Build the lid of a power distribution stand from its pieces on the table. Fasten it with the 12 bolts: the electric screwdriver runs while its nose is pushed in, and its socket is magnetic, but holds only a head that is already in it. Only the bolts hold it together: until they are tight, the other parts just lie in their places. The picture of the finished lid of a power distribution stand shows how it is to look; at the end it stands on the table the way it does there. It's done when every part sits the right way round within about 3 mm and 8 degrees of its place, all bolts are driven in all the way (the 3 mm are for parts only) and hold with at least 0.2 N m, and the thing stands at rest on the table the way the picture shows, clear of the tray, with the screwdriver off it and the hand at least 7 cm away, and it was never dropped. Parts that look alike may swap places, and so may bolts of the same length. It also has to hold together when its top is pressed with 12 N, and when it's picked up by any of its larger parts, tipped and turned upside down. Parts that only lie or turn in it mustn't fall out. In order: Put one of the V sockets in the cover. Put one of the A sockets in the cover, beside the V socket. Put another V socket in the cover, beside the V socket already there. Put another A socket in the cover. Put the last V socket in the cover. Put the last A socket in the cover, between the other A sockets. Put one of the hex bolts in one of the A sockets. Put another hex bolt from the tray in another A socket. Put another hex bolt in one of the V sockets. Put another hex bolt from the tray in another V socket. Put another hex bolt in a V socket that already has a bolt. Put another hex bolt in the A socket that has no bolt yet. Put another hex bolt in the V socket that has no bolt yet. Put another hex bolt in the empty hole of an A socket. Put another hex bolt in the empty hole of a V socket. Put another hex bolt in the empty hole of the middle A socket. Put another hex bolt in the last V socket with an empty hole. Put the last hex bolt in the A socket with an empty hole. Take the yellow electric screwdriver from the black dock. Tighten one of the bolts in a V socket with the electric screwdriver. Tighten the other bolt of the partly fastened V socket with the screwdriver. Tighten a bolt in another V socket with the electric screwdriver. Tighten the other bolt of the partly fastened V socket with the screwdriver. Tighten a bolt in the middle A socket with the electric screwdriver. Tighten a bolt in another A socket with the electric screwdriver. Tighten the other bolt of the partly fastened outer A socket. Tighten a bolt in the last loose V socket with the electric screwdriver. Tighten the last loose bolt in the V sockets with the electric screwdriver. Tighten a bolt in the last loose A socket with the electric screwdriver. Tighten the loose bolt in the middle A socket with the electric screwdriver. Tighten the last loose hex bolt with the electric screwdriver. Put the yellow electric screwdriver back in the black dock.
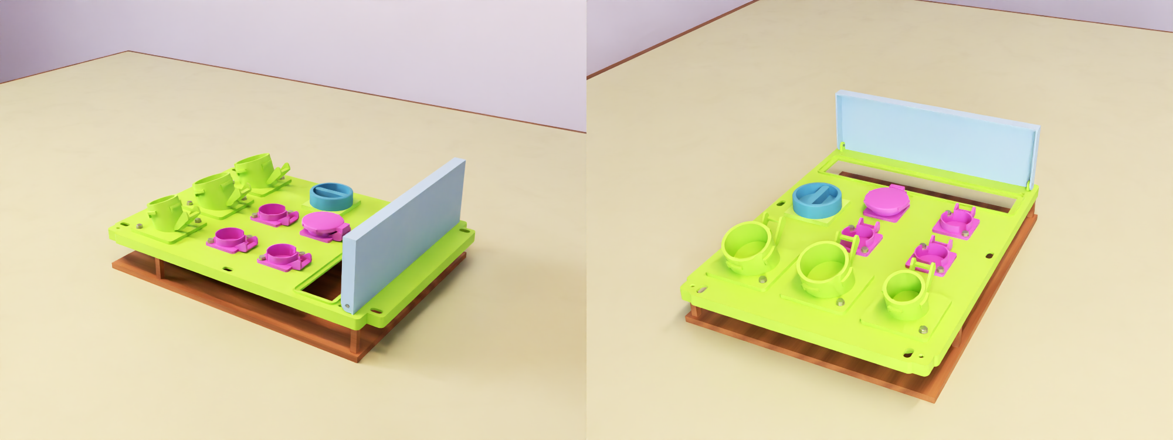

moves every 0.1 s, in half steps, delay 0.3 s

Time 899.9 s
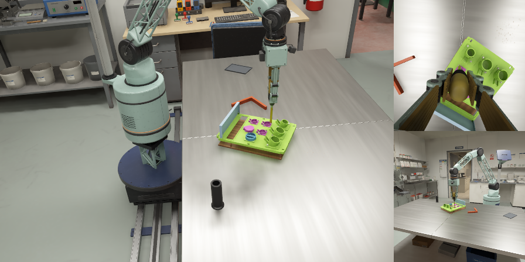C535 R568692579497600500495500400034e486544635

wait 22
R500494500
R501486497
R498470492
R496454478
R493442454
R492444430
R490466411
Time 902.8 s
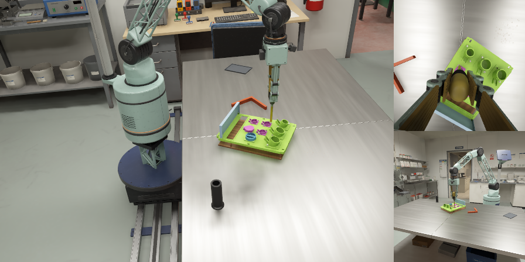C535 R568689578497600500495500400034e485543636

R490496407
R491530424
R496548451
R500544478
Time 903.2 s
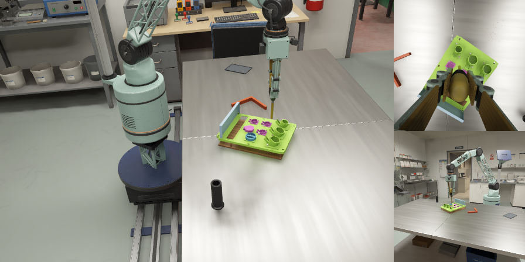C535 R566679565497600501495501400034e482544630

R502528495
R501514502
R501512502
R501508502
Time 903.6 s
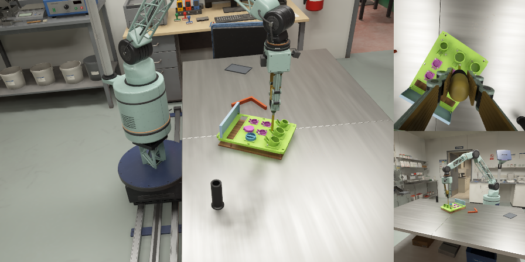C535 R565686554497600502495501400034e485550622

R503506501
R501504502
R501504502
hold
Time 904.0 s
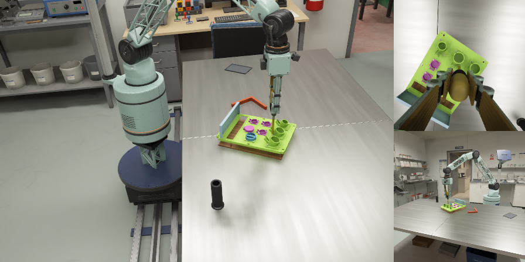C535 R566689554497600500495500400034e485551622

R500500500
R500500500
R500502500
R499500498
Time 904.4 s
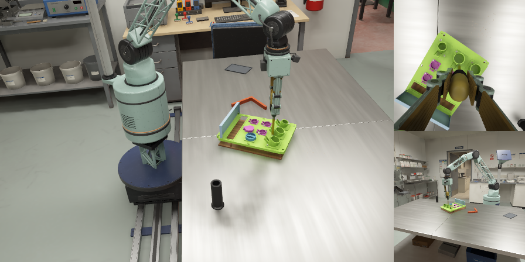C535 R566691554497600500495500400034e486551622

R500500496
hold
R501500497
hold
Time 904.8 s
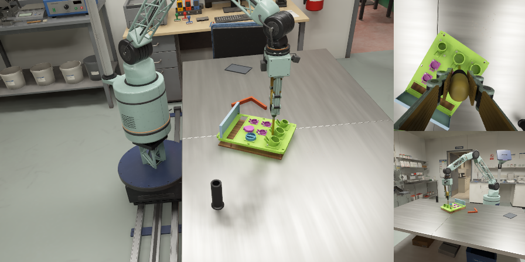C535 R566691554497600500495500400034e486551622

hold
R500500500
hold
hold
